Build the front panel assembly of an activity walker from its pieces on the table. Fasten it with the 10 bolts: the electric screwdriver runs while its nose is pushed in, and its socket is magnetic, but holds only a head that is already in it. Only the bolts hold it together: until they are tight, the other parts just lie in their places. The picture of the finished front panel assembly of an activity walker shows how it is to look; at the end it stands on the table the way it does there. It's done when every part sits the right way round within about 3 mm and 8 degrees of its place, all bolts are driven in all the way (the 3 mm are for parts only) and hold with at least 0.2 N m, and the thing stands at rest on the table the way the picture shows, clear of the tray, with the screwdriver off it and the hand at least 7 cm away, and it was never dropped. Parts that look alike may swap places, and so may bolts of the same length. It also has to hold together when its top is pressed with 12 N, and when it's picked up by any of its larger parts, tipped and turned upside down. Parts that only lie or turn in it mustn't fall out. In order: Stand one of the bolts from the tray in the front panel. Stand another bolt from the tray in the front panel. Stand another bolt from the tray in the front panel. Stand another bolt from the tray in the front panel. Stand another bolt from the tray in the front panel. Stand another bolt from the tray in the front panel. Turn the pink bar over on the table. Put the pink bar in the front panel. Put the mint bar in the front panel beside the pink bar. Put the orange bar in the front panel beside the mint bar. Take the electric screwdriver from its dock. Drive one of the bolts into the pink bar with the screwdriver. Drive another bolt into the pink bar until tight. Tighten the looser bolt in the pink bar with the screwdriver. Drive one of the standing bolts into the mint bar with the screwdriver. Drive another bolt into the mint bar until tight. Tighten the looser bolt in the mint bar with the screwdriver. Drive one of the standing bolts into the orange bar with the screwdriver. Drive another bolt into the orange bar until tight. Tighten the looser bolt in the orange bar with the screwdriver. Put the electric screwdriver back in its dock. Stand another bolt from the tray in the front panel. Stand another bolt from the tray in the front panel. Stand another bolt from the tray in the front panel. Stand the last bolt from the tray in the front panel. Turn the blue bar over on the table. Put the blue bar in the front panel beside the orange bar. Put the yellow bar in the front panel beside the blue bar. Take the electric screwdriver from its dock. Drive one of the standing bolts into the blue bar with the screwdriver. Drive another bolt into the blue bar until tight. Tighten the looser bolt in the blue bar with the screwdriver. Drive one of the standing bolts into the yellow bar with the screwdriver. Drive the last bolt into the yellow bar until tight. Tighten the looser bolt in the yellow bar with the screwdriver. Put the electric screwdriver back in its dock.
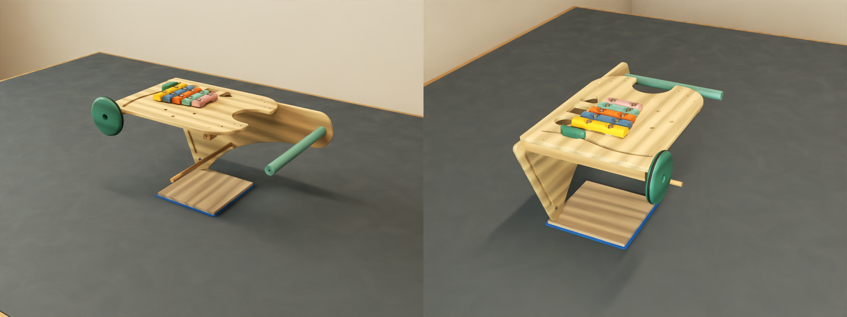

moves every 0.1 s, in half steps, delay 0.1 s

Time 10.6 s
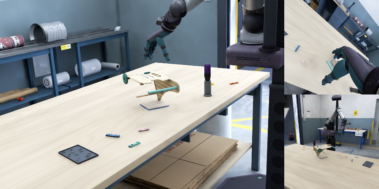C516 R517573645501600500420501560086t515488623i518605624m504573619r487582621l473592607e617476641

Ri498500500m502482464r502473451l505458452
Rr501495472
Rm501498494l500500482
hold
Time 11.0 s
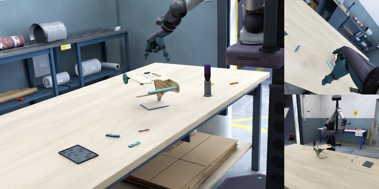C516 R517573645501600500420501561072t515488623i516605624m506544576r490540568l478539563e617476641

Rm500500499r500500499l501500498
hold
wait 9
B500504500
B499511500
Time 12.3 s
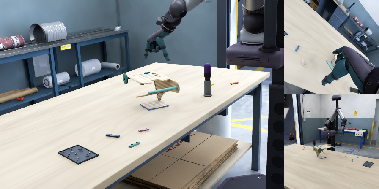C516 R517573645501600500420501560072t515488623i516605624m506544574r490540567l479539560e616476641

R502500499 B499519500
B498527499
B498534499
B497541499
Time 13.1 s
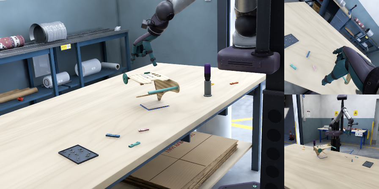C516 R499574618501600500421501561072t515488623i516605624m506544574r490540567l479539560e598476614

B496562499
B496564499
B496565499
B496564499
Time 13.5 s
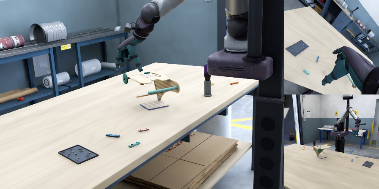C516 R486573599501600500421501561072t515488623i516605624m506544574r490540567l479539560e587476597

B496562499
B497560499
B497557499
B497552499
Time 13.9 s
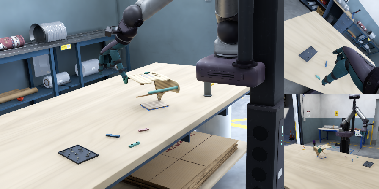C516 R471573578501600500421501561072t515488623i516605624m506544574r490540567l479539560e572476575

B497547499
B497541499
B498535499
B498528500
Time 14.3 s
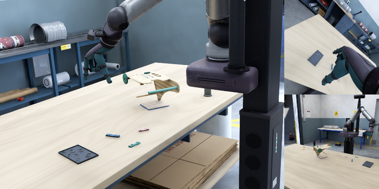C516 R460574562501600500421501562072t515488623i516605624m506544574r490540567l479539560e561476558

B499520500
B499512500
hold
hold
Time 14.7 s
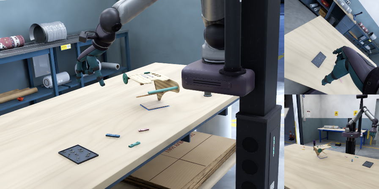C516 R456573556501600500421501562072t515488623i516605624m506544574r490540567l479539560e556476551

hold
R500500500
hold
hold
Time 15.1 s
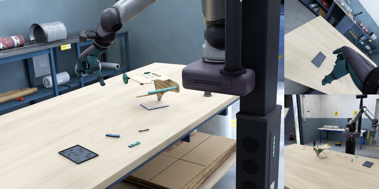C516 R456573556501600500421501562072t515488623i516605624m506544574r490540567l479539560e555476551

hold
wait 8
Re496498505
Re489490519
Re482484534
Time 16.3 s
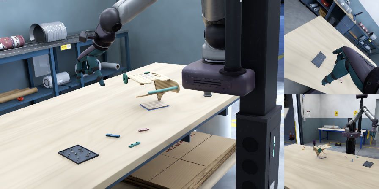C516 R456574556501600500421501562072t515488623i516605624m506544574r490540567l479539560e555476551

Re477482541
Re476482544
Re476484544
R509498521
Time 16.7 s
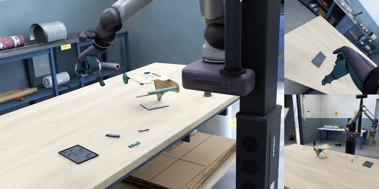C516 R456574556501600500421501562072t515488623i516605624m506544574r490540567l479539560e552473557

R518500546t500502501i500498501
R529500577t500512501i500489501
R538498597
R542498611t500513501i499487498
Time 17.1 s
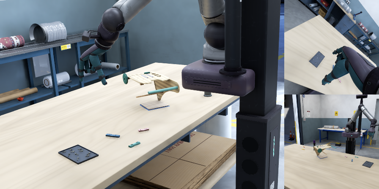C516 R458574562501600500421500562068t515490624i516601625m506544574r490540567l479539560e552470564

R545498619i499487489
R546498621t500504498i501485483
R547498622t500506493i501489485
R547500622t500510485i501490492
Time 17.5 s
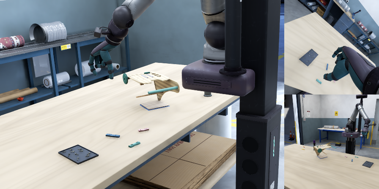C516 R465574582501600500421501562044t515504625i515581615m506544574r490540567l479539560e557465573

R549500621t500510483i501490498
R549500621t501510488i502488500
R547498622t501510494i501488500
R547498622t501511498i500495500
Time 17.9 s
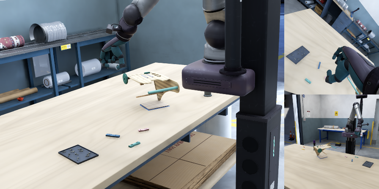C516 R473574603501600499421501561025t516516608i517568607m506544574r490540567l479539560e561461582

R547496622t501510499i500495500
R548498624500506500500t501508500
R545500623500514500500t501508500
R544502624500526500500t500501500i501497499r500500499
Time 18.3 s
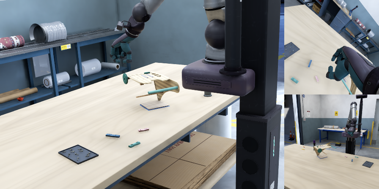C516 R481573624501600499422501562009t517528606i518561608m506544574r490540567l479539560e565459590

R544500624502536499500t500506497i502490495m500500498r500500497l500500498
R544500624503542501500t501513493i503484491m500500497l501500497
R543498620501544502500t502514493i503486492m500500497r500500497
R544498617500544500500t500498502i498509504m500500502r500500502l500500501
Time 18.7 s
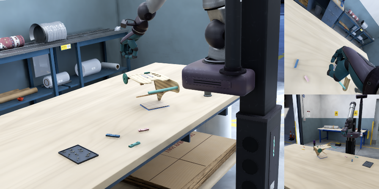C516 R488574645501600499434501575000t518536604i520551603m506544572r490540564l479539558e562460593

R545498619500544500500m500500502r500500502
R547498618502542499500i498509504m500500502
R549498618502542499500t500498502m500500501
R549496618502542499500t500499501
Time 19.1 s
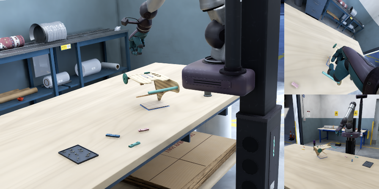C516 R496574665500600499456501590001t518535605i518559607m506544573r490540565l479539559e555461596

R550496620500544500500
R548496619501544502500
R548498619501544502500
R545498616502542499500
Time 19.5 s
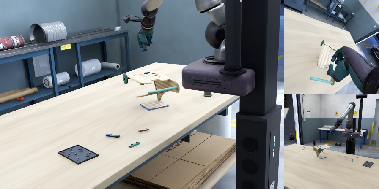C516 R504573686500600499480501598002t518534606i518560608m506544574r490540565l479539559e547464602

R546500613502542499500
R543500606502538499500
R540500593500534500500
R532500574501526502500
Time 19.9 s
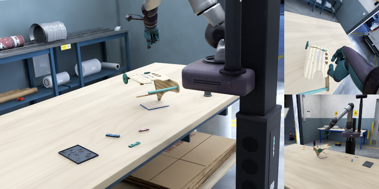C516 R511573705500600499505501600002t518534606i518560608m506544574r490540565l479539559e538469611

R526500557501518502500
R518500538
R510498522502504499500
R507498510
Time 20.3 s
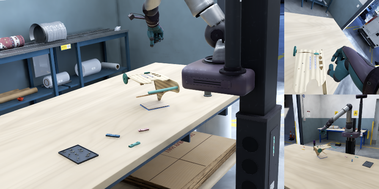C516 R516573717500600499518501598002t518534606i518560608m506544574r490540565l479539559e535472618

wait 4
R502500499
hold
hold
R502506499
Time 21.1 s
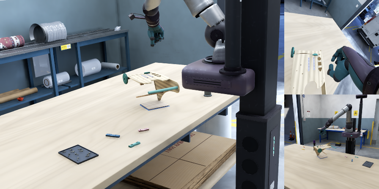C516 R516573718500600500518500598002t518534606i518560608m506544574r490540565l479539559e534473619

R502518499e505518504
R502536499e505536504
R503552501e506556501
R503564501e503568501
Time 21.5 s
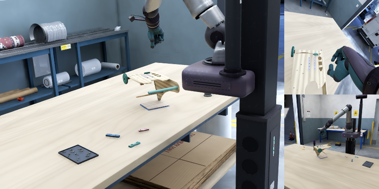C516 R516577718500600499518500598002t518534606i518560608m506544574r490540565l479539559e534475620

R502574499e502578499
R502578499e503584498
R502578499e507588496
R502572499e510588493
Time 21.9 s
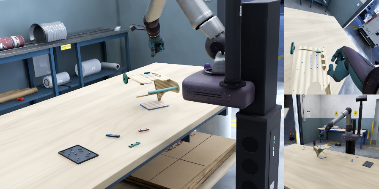C516 R516590718500600500518500598002t518534606i518560608m506544574r490540565l479539559e533489621

R502564499e513584491
R503548501e515572490
R503532501e517556489
Re517538489
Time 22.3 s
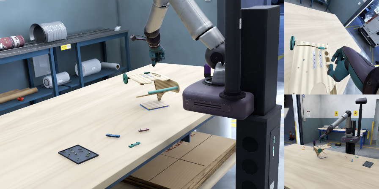C516 R516601718500600500518500598002t518534606i518560608m506544574r490540565l479539559e533499621

R502504499
hold
hold
hold
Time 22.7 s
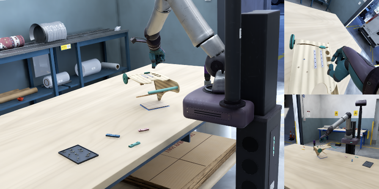C516 R516602718500600500518500598002t518534606i518560608m506544574r490540565l479539559e535501619

hold
hold
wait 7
R503490501500498500500
R504470499498488501500
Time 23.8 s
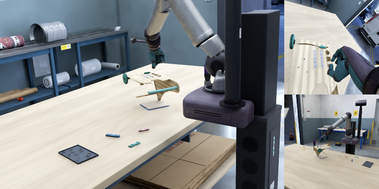C516 R516602718500600500518500598002t518534606i518560608m506544574r490540565l479539559e535501619

R506448501498476501500
R506434498498460501500
R504428499500450500500
R501426502501444502500
